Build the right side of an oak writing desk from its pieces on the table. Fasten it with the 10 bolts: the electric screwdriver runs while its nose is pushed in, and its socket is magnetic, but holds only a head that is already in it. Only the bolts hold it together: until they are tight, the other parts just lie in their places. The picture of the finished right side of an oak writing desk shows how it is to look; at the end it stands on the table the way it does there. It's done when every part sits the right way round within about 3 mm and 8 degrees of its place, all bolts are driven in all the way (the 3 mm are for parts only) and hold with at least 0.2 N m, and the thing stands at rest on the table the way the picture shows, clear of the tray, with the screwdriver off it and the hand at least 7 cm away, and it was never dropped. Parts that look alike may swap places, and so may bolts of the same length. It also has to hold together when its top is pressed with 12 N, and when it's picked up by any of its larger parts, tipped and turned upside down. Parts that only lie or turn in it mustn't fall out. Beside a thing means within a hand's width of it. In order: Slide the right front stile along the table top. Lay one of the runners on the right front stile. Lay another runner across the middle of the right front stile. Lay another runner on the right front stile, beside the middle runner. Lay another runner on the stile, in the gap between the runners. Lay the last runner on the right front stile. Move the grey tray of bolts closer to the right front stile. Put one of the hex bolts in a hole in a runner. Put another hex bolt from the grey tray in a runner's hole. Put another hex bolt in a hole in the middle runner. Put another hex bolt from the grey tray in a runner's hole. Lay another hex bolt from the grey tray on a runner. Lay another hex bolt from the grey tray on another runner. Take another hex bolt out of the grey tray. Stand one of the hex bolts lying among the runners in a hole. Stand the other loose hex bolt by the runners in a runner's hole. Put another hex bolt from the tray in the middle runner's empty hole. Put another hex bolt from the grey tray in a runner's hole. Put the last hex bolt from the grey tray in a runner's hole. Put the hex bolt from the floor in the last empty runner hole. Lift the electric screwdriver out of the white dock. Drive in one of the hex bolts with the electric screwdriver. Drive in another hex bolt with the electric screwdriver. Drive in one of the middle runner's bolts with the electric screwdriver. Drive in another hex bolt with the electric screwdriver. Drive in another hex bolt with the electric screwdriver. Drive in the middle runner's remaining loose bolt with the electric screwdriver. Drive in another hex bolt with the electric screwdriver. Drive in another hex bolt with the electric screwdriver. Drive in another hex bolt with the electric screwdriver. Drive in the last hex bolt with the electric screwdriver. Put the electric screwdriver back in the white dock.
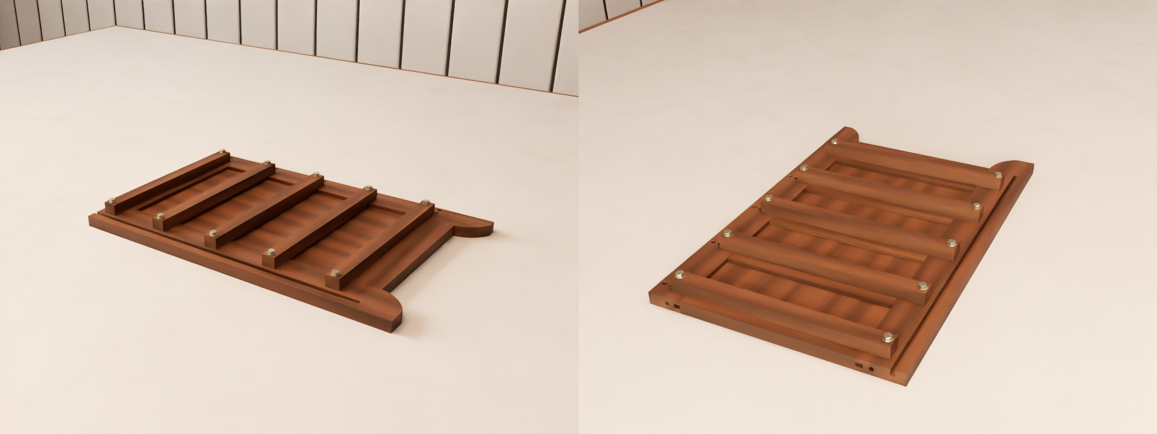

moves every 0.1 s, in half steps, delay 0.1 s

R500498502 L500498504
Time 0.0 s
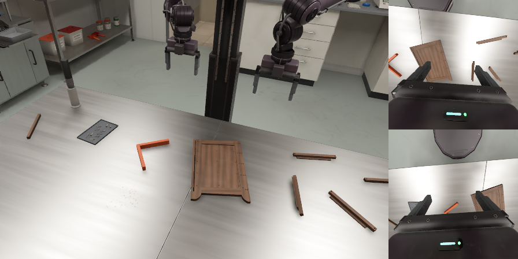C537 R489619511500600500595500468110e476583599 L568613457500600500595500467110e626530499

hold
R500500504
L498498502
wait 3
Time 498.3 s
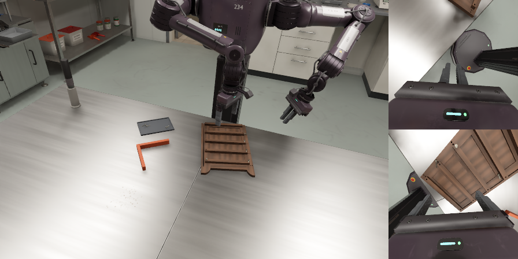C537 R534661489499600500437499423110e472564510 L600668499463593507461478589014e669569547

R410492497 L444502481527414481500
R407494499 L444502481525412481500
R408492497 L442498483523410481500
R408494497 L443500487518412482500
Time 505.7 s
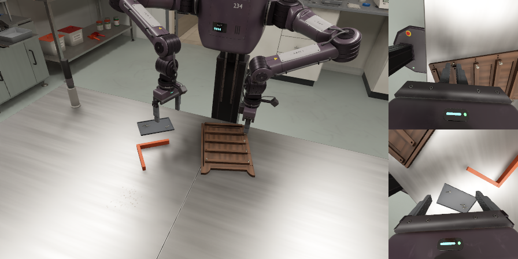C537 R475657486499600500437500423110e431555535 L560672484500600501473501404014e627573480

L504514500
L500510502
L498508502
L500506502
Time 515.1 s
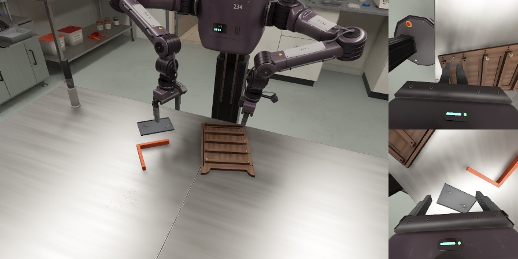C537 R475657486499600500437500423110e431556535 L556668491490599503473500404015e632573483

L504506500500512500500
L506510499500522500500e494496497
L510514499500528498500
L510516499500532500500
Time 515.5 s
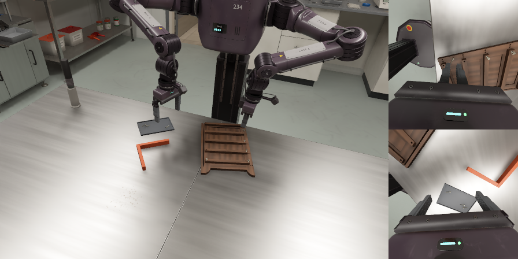C537 R476657486499600500437500423110e431556536 L557670491490599504463500407015e632573483

L510516499500532500500
L510516497500526500500
L506516499500520500500
L504514500498512500500
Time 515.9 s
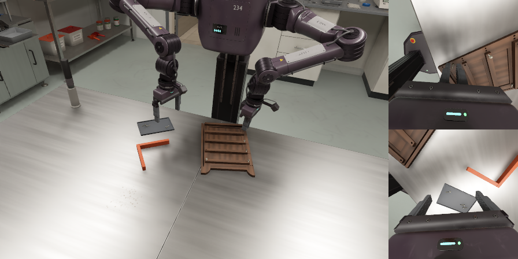C537 R475657486499600500437500423110e431556536 L559673490492599507443501418015e632574483

L500510500
L500506502500502500500
L500504504
L500502502
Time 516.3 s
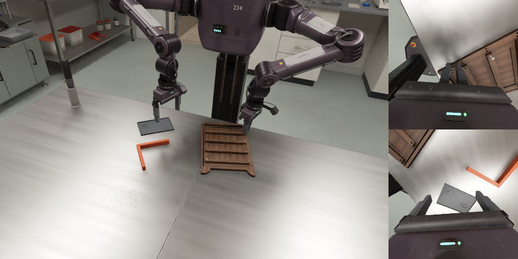C537 R475657486499600500437500423110e431556536 L560676490492599507438500421015e632575483

hold
L500500502500500500486
hold
hold
hold
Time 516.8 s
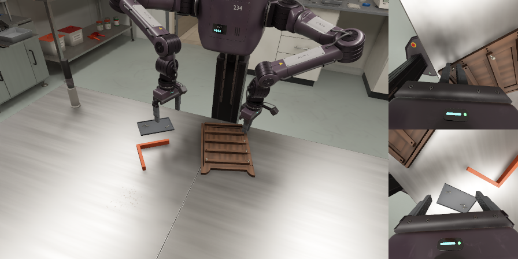C537 R475657486499600500437500423110e431556536 L560676490492599507438500422009e632575483

hold
hold
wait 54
L500498502
L500492502
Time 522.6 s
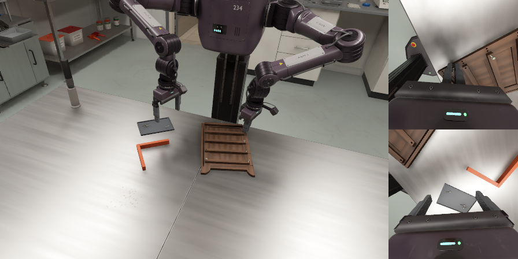C537 R475657486499600500437500423110e431556536 L560676490492599507438500421006e632575483

L500482502500504502500
L502474500497510506500
L504472499494522513500
L506472497493538521500
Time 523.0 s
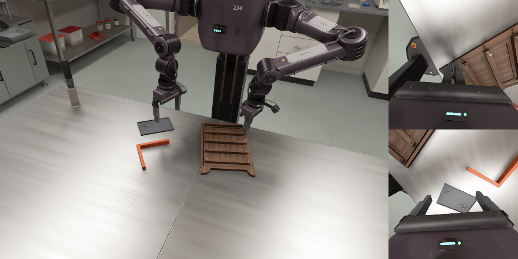C537 R475657486500600500437500423110e431556536 L560672490489599506433497425006e634573484

L513478496488554529500
L515486494483568536500
L515490494477574541500
L517490494471574543500
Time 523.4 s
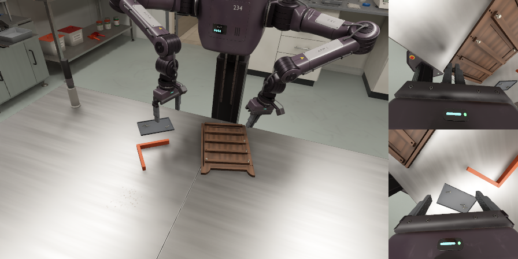C537 R476657486500600500437500423110e431556536 L562668488468595506412473462006e649572497

L517490494467572542500
L517488492461570541500
L517488494454568543500
L517488494450564542500
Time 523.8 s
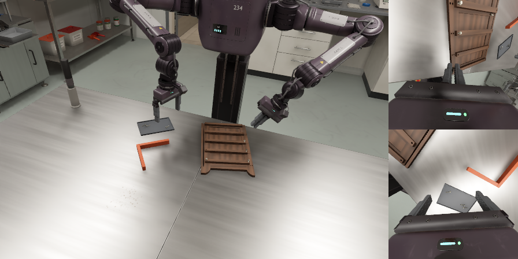C537 R476657486499600500437500423110e431556536 L566666486442582506421443521006e661571515

L517488494446560542500
L517486492442554543500
L517486492436550542500
L519486494434546542500
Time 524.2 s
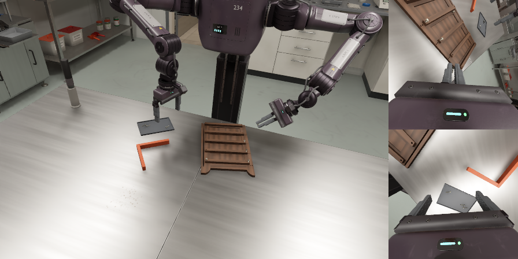C537 R476657486499600500437500423110e431556536 L570663484421561505462444573006e665570524

L519486494435540540500
L519490494435534538500
L514496498444528531500
L510500499459520525500
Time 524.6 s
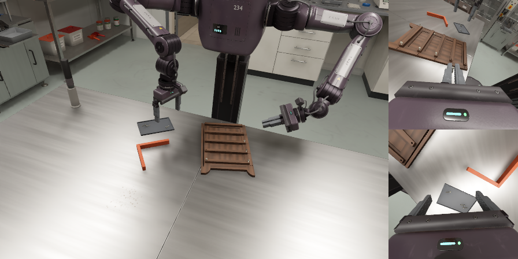C537 R476657486499600500437500423110e431556536 L575661483408538506499482598006e665571523

L506504501474512517500
L502506500487504508500
L500504502
L500500504498500500500
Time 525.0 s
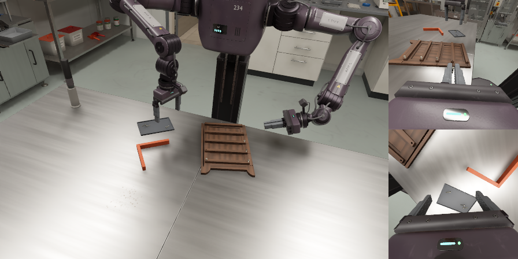C537 R476657486499600500437500423110e431556536 L576662482405529507507500600006e663573519

hold
hold
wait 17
L492500501
L484502502
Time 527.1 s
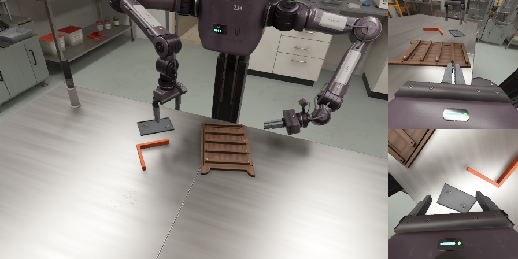C537 R476657486499600500437500423110e431556536 L576662482405529507507500600006e663573519

L469504504
L457506507
L447508507
L443510505
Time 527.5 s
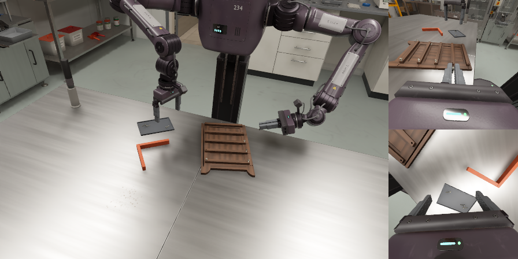C537 R476657486499600500437500423110e431556536 L570664483405529507507500600006e661575516

L445510505
L449508506500500498500
L461508505
L475510505
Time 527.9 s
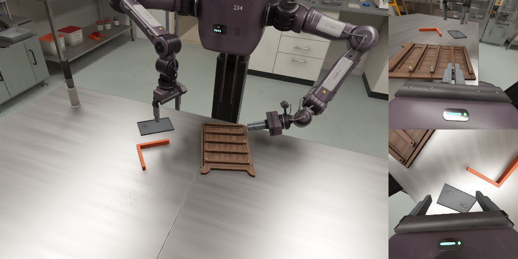C537 R476657486499600500437500423110e431556536 L558666483405530507507500600006e658579509

L490510503
L496508501
L500508500
L500508502
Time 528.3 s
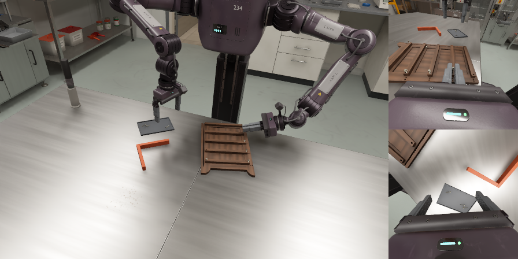C537 R476657486499600500437500423110e431556536 L555668483405530507507500600006e656581507

L500504502
L500502502
hold
hold
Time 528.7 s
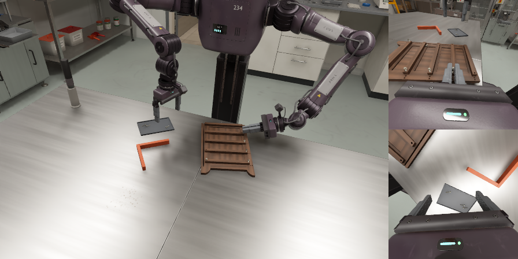C537 R476657486499600500437500423110e431556536 L555670483405530507507500600006e655582506

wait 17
L498500502500500500515
L498500502500500500510
L500500502
hold
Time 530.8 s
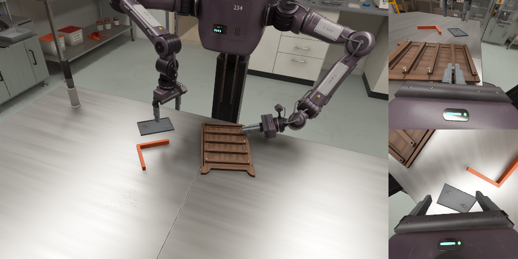C537 R476657486499600500437500423110e431556536 L555670483405530507507500600006e655582506

hold
hold
hold
hold
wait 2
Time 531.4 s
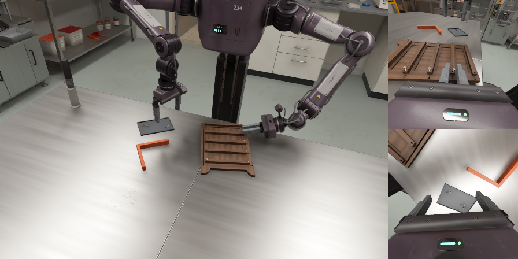C537 R476657486499600500437500423110e431556536 L555670483405530507507500600016e655582506

hold
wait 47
R500498502500500500460
R504500500500502500460 L500496502
R512502498500508500460 L502492502
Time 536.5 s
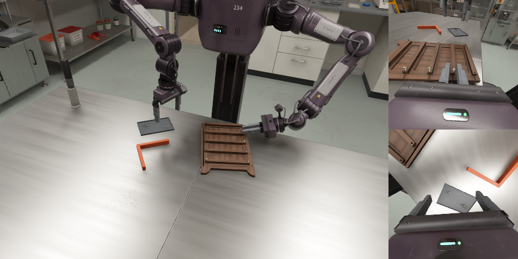C537 R476657486499600500437500423110e431556536 L555670483405530507507500600016e655582506

R525504493500516500460 L508484501
R540506487498524500460 L512476501
R557510479498536500460 L516470500499500496500
R573514477500544500460 L521466497499500490500
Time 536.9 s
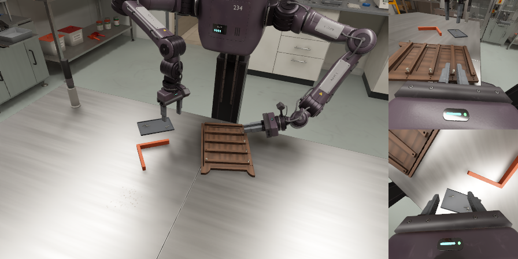C537 R481658484499600500428500431070e434558532 L557667483405530507507500600016e657580508

R582516474500548500500 L525470493498500480500
R580516474500550500500 L527476491498500468500
R578516473500552500500 L530484490497500457500
R578518473498550500500e576514457 L536490488496502449500
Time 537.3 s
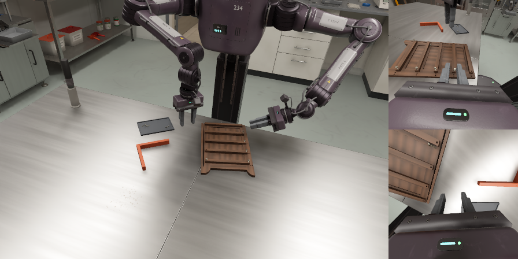C537 R498662478499600501408499461031e446564521 L562661481411544506507500600016e662573517

R569516476498544500500e573502465 L540494487497502445500e504492513
R557512477498538500500 L542496485495500443500
R540508485500528500500 L544496485495500441500
R526500489498516500500 L544492483497500441500
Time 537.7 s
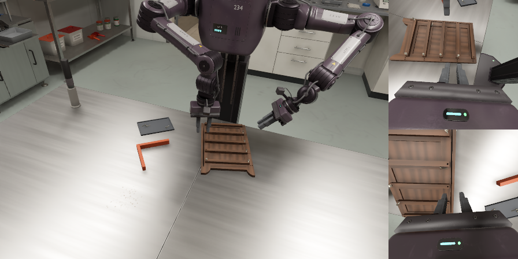C537 R514666472499600501400499494030e461567513 L571660478435576504507500600016e664571521

R513504496498508500500 L542492483497500441500
L542492483497500441500
L538492485496500447500
R498498504500500500500 L532492488497500457500
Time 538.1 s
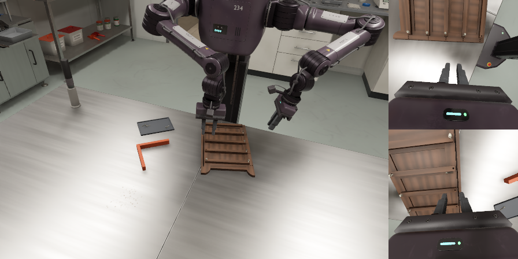C537 R518666470499600500400499502030e465569512 L581658474473596502507500600016e659569511

L523492493498500468500
L515492496499500478500
R500498502 L506496499498500488500
hold
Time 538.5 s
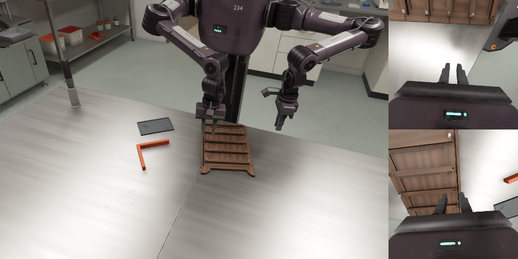C537 R517666470498600500400498502030e465568512 L587657471498600501507500600016e652568500

hold
L500498504
hold
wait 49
R500500500
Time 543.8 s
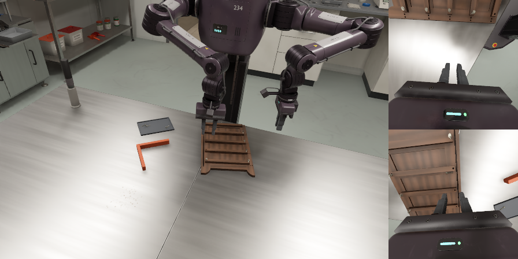C537 R517666470498600500400498502030e465568512 L587657471500600500507500600016e652568499

R499502494
R500506486
R501512472500500498500
R502516464
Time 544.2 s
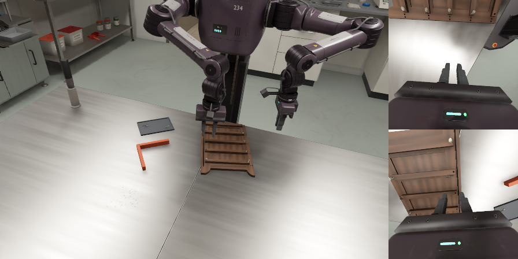C537 R518667467499600500400499502030e466569512 L587657471500600500507500600016e652568499

R504518464
R504516470
R500514482
R499512494
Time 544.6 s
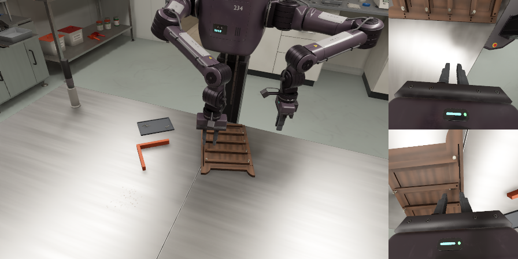C537 R519671459499600501400499502030e473572510 L587657471500600500507500600016e652568499

R500510500
R500510502
R500510502
R500508504
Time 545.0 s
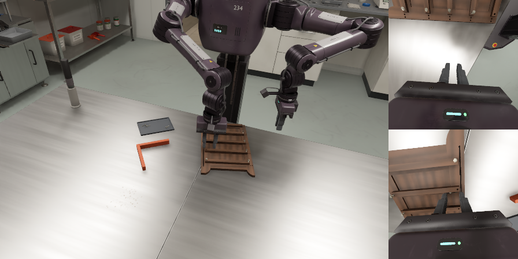C537 R519674459499600501400499502030e475574510 L587657471500600500507500600016e652568499

R500508504
R498506504
R498504502
hold
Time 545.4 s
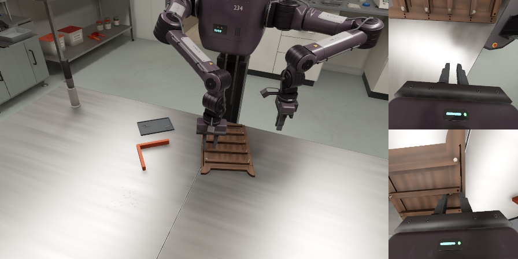C537 R519676459499600501400499502030e475575510 L587657471500600500507500600016e652568499

R500500502
R500498502500500500486
hold
hold
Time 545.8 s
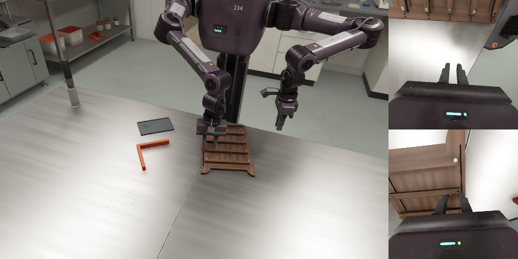C537 R519676459499600501400499502030e476575510 L587657471500600500507500600016e652568499

hold
hold
hold
hold
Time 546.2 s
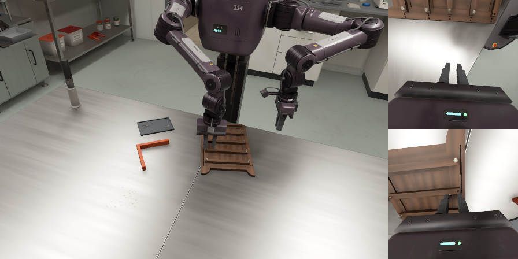C537 R519676459499600501400499502020e476575510 L587657471500600500507500600016e652568499

R500498504498500498495
hold
R498498502500500500500
hold
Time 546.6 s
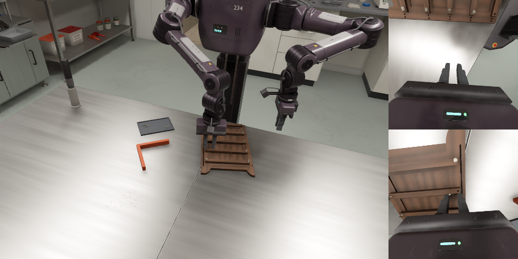C537 R519676459500600500400500502020e475575510 L587657471500600500507500600016e652568499

hold
hold
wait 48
R499496506
R499492506
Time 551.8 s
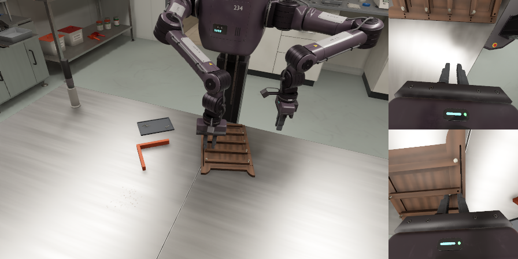C537 R519676459500600500400500502020e475575510 L587657471500600500507500600016e652568499

R497486508500502500500
R491482507500510500500
R479484505500524500500
R467490506500540500500
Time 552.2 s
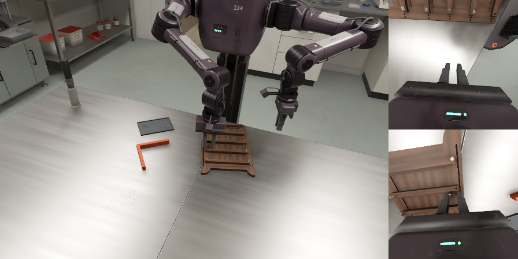C537 R518673459500600500400500508020e473574510 L587657471500600500507500600016e652568499

R459498505500552500500
R455502503500556500500
R456502501500554500500
R460504499500550500500
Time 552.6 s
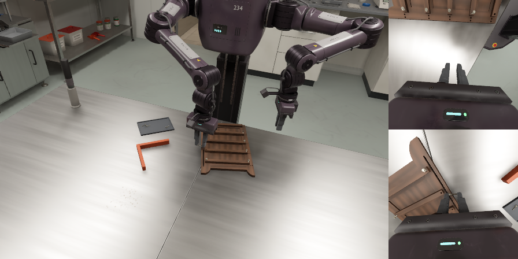C537 R509673460500600500411500546020e466576512 L587657471500600500507500600016e652568499

R464512502500544500500 L500498502
R472516501500534500500
R480516502500522500500
R490514503500510500500
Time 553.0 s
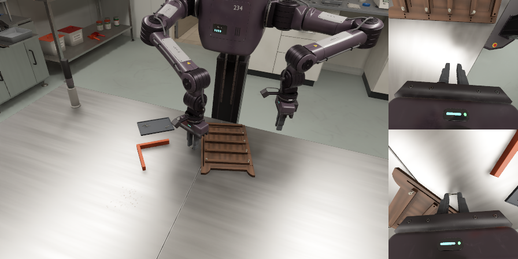C537 R502676459500600500429499570020e461579514 L587657471500600500507500600016e652568500

R496510503
R498508504
R498506502498500500500
R500502502498502500515
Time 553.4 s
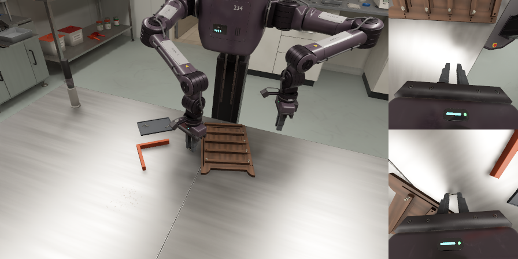C537 R501679459499600500430499572020e461581515 L587657471500600500507500600016e652568500

R500500502500500500507
hold
hold
hold
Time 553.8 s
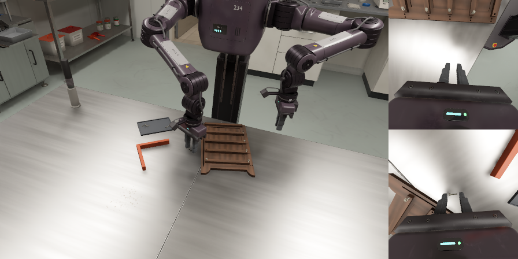C537 R501679459499600500431499572029e461581514 L587657471500600500507500600016e652568500

hold
R500496504
R500488504
R498480502500494500487
R498472502500482500500
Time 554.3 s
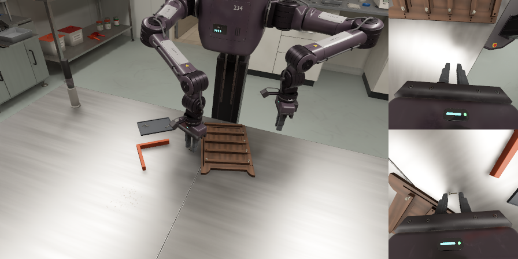C537 R501677459499600500429499571014e461580514 L587657471500600500507500600016e652568500

R500468502500462500500
R500472504502436500500e509466493
R496482503504420500500
R496490503506416501500
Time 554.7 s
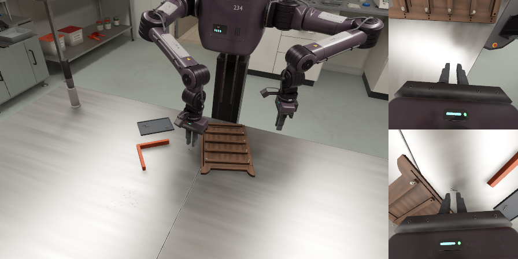C537 R501672459499600501409499541014e461575514 L587657471500600500507500600016e652568500

R496496501506414501500
R494498501506412501500
R492498503508414501500
R494498503508416501500
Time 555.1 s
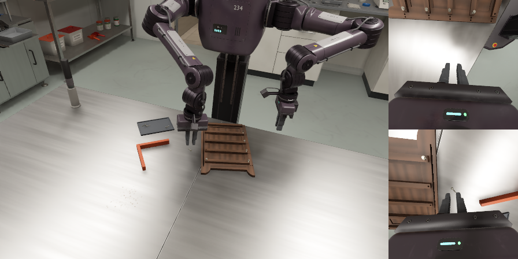C537 R500671459496600506403498477014e465570512 L587657471500600500507500600016e652568500

R494498501506426501500
R496498501504444500500
R496496501502466500500
hold
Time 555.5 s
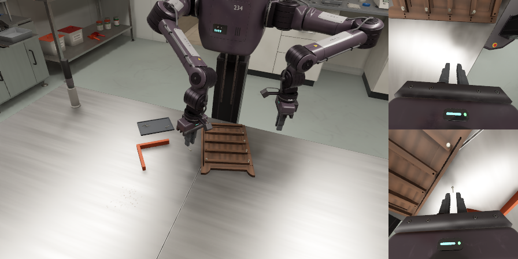C537 R499671459493599508426500433014e470566511 L587657471500600500507500600016e652568500

R498500504500498500500
R500500504
hold
hold
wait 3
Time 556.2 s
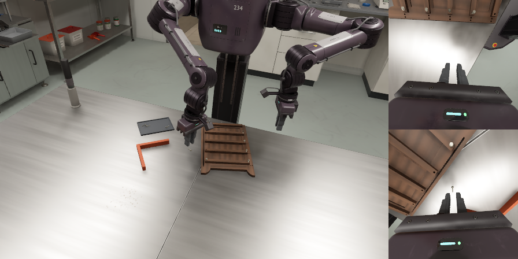C537 R499671459492599508428500431014e471566511 L587657471500600500507500600016e652568499

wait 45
R502502500
R504508497500502500500
R509518493500504500500
R513526490500506502500
R511526489500506502500
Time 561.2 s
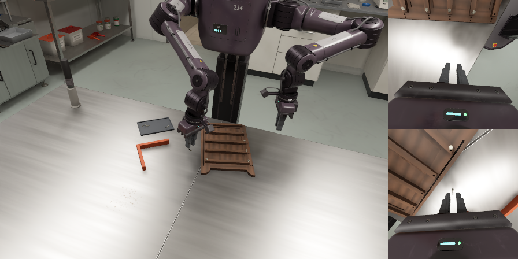C537 R500673458492599508426500432014e474568510 L587657471500600500507500600016e652568500

R505522495
R500514500
R500508504e502518500
Le498502498
